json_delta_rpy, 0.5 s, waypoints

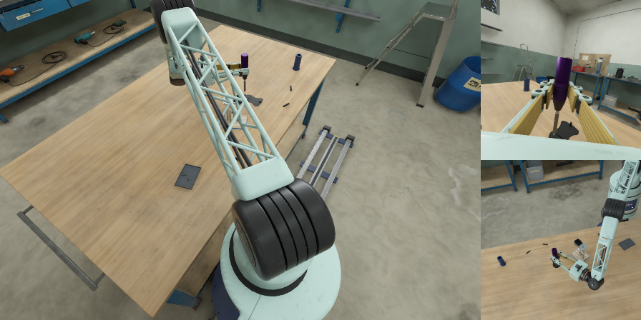R 560 -737 178, -76 -65 1, -65 76 0, 36. Base. Camera 19 149 825, 31 -49 -82, -84 -54 0

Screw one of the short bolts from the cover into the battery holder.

{"arm": {"position": {"x": -33.6, "y": 92.6, "z": 122.6}, "rotation": {"roll": -0.1, "pitch": 0.2, "yaw": -5.6}, "grip": 0.14}, "base": {"forward": 0.1, "left": -0.1, "turn_left": 0.0}}
